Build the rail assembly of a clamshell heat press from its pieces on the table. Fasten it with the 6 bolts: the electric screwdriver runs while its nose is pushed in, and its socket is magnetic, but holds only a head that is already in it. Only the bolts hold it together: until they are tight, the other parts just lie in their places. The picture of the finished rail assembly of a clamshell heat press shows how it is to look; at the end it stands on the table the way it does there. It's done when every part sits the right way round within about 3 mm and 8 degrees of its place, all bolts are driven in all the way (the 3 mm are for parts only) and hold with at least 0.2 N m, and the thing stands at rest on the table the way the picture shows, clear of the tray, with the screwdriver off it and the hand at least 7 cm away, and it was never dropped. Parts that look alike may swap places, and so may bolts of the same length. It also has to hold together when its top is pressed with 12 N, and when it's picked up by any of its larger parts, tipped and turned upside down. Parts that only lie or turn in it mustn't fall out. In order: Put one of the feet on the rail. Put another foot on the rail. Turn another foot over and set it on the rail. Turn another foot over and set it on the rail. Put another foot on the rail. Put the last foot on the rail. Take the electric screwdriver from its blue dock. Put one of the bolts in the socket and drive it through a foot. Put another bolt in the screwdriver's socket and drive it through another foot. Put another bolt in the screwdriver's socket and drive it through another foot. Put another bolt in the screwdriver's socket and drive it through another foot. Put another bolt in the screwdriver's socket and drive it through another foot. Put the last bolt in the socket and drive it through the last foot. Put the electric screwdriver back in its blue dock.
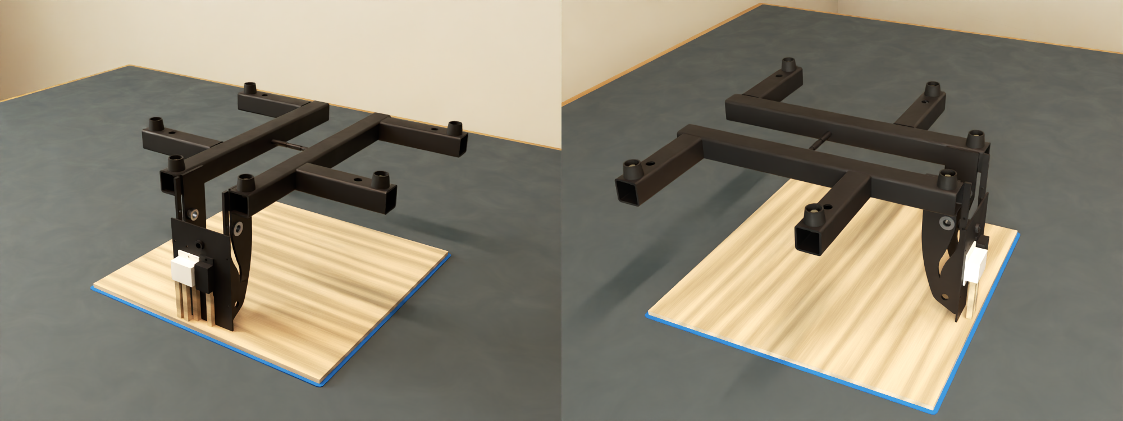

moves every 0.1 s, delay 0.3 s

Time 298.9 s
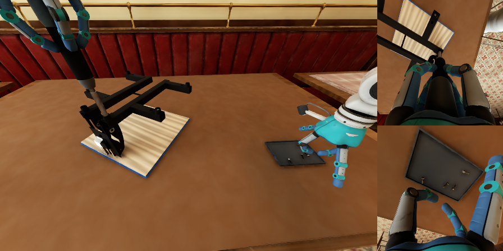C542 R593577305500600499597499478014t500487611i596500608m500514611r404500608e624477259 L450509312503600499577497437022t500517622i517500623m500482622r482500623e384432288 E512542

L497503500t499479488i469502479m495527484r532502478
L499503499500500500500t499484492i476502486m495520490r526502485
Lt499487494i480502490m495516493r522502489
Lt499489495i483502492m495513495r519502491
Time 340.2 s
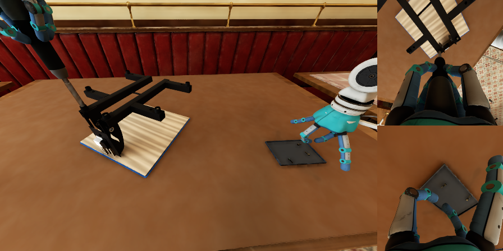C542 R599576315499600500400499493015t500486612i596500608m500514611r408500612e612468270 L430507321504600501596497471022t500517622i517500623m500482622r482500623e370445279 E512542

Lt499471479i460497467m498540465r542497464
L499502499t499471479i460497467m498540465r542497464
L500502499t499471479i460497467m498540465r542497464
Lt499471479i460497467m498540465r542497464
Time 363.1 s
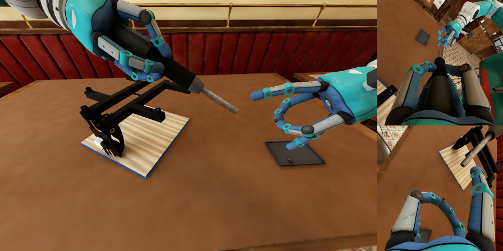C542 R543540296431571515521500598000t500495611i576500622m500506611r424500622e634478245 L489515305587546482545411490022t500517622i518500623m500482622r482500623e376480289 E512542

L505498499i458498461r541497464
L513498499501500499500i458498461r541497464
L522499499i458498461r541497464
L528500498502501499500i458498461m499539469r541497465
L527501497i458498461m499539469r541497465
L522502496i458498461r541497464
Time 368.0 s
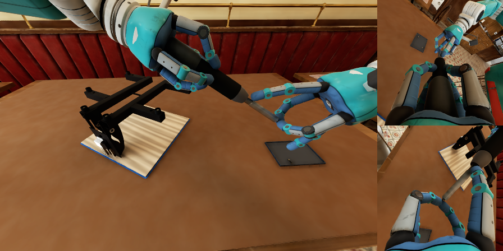C542 R544540296431571515521500598000t500495611i576500622m500506611r424500622e634478245 L509519303587545482544411488022t500517622i518500623m500482622r482500623e392482301 E512542

Li458497461r541497465
Li458497461r541497465
R498498500t500504497m500493494 Li458497461r541497465
Rt500501500m500499500 Li458497461r541497465
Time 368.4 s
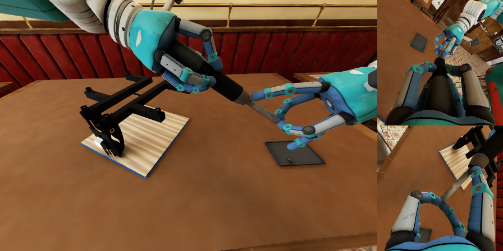C542 R544540296431571515521500598000t500495611i576500622m500506611r424500622e634478245 L510520303587545482544411488022t500517622i518500623m500482622r482500623e393483302 E512542

Rt500498500m500501500 Li458497461r541497465
R498497499m500502500 Li458497461r541497465
Li458497461r541497465
Li458497461r541497465
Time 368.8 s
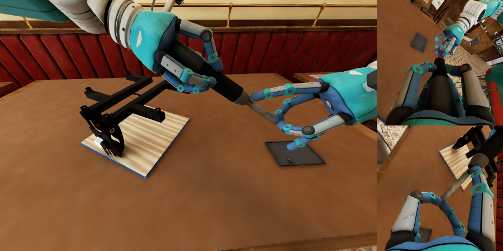C542 R544540296431571515521500598000t500495611i576500622m500506611r424500622e634478245 L510520303587546482544411488022t500517622i518500623m500482622r482500623e393482302 E512542

Li458497461r541497465
Rt500499501 Li458497461r541497465
Rt500492501i506500497m500508501r494500497 Li458497461r541497465
Rt500490501i512500493m500509501r488500493 Li458497461r541497465
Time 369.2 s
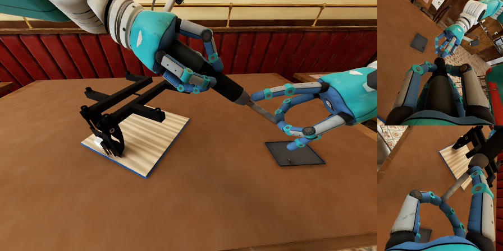C542 R544540296431571515521500598000t500493610i576500622m500507610r424500622e634478245 L510520303587545482544411488022t500517622i518500623m500482622r482500623e393482302 E512542

Rt500492501m500510502r484500490 Li458497461r541497465
Rt500498500i511500493m500508502 Li458497461r541497465
Rt500501500i510500492m500504502r491500493 Li458497461r541497465
Rt500502500i509500493m500499501r494500495 Li458497461r541497465
Rm500497500 Li458497461r541497465
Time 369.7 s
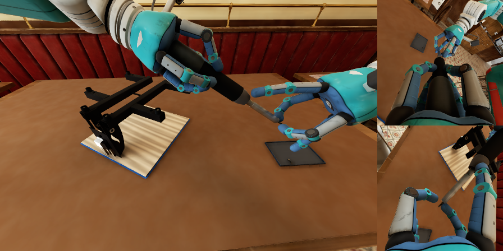C542 R543540296431571515521500598017t500484611i586500617m500515611r412500615e634478245 L510520303587545483544411488022t500517622i518500623m500482622r482500623e393483302 E512542

Li458497461r541497465
Rm500498499 Li458497461r541497465
Rr499500499 Li458497461r541497465
Li458497461r541497465
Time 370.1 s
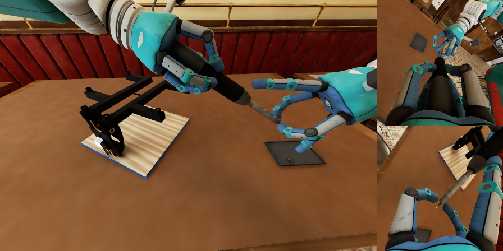C542 R543540296431571515521500598016t500486611i596500609m500515612r405500609e634478245 L510520303587545482544411488022t500517622i518500623m500482622r482500623e393483302 E512542

Li458497461r541497465
Li458497461r541497465
Li458497461r541497465
Li458497461r541497465
Li458497461r541497465
Li458497461r541497465
Li458497461r541497465
Li458497461r541497465
Li458497461r541497465
Li458497461r541497465
Li458497461r541497465
Li458497461r541497465
Li458497461r541497465
Li458497461r541497465
Li458497461r541497465
Lt500471479i458497461r541497465
Li458497461r541497465
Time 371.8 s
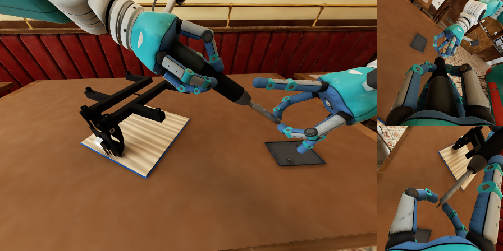C542 R543540296431571515521500598015t500486611i596500609m500514611r404500608e634478245 L510520303587545482544411488022t500517622i518500623m500482622r482500623e393483302 E512542

Li458497461r541497465
Li458497461r541497465
Li458497461r541497465
Li458497461r541497465
Li458497461r541497465
Li458497461r541497465
Li458497461r541497465
Li458497461r541497465
Li458497461r541497465
Li458497461r541497465
Li458497461r541497465
Li458497461r541497465
Li458497461r541497465
Li458497461r541497465
Li458497461r541497465
Li458497461r541497465
Li458497461r541497465
Li458497461r541497465
Li458497461r541497465
Li458497461r541497465
Li458497461r541497465
Li458497461r541497465
Li458497461r541497465
Li458497461r541497465
R501497499 L498497499i458497461r541497465
R505493498 L493494500i458497461r541497465
R510489497499501499500 L485490503501500500500i458497461r541497465
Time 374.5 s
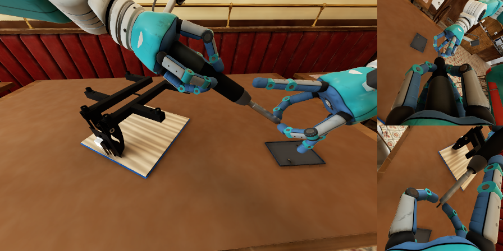C542 R543540296431571515521500598015t500486611i596500609m500514611r404500608e634478245 L510520303587545482544411488022t500517622i518500623m500482622r482500623e393483302 E512542

R515485496497503498500 L473486508501500503500i458497461r541497464
R520486497494506497500 L464483513502500507500i458497461r541497464e476478488
R527496499487512494500 L459482518502500511500i458497461r541497465
R532508502481519490500 L457481520503500514500i458497461r541497465
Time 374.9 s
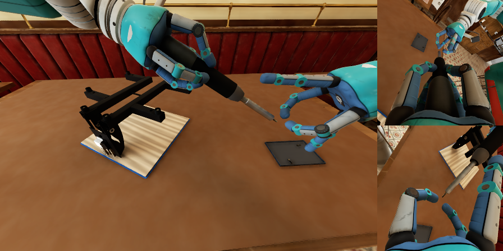C543 R545535296432572514523502597014t500486611i596500609m500514611r404500608e634474244 L501516306587547483546412487022t500517622i518500623m500482622r482500623e385480299 E512542

R533519506478526487500 L455481521504500517500i458497461r541497465
R531528508477531485500 L454481520504500518500i458497461r541497464
R528532508478534484500e489496520 L454482521504500519500i458497461r541497464
R525534507480536484500 L455482523504500520500i458497461r541497464
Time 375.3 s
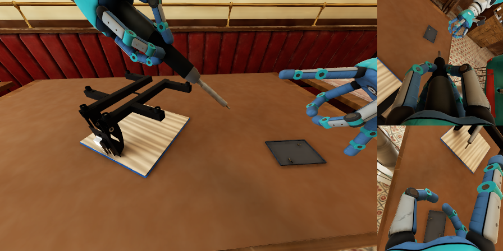C541 R562540292446584512551521584014t500486611i596500609m500514611r404500608e637469236 L486510311575565485562424482022t500517622i518500623m500482622r482500623e379467291 E512542

R523536507483537483500 L455482524504500521500i458497461r541497465e499474495
R523537506486537483500 L455482523504500522500i458497461r541497465
R521538505489536483500 L456481523505499521500i458497461r541497465
R517537504492532485500 L456481522505499521500i458497461r541497464
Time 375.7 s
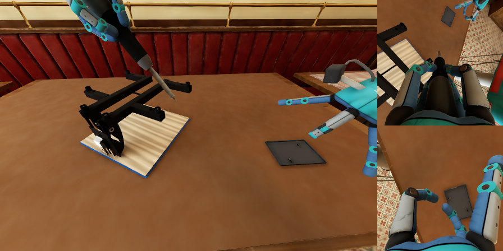C542 R573555299473596505589523539014t500486611i596500609m500514611r404500608e632469250 L464503323553584490582446479022t500517622i518500623m500482622r482500623e375455289 E512542

R512531503496524488500 L456483523504500520500i458497461r541497464
R508525502498515492500 L456487524504500519500i458497461r541497465
R504516500499508496500 L456492525504500517500i458497461r541497465
R501509499500503498500 L456497525503500514500i458497461r541497465
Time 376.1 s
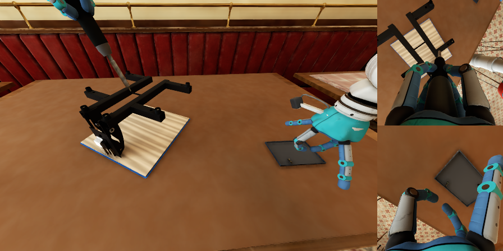C542 R581572302496600500600504492014t500486611i596500609m500514611r404500608e625477258 L444497334525597496594475477022t500517622i518500623m500482622r482500623e376449288 E512542

L458502523502500510500i458497461r541497464
R499499499 L463506520i458497461r541497465
L471510515501500502500i458497461r541497465e497502498
L480512510i458497461r541497465
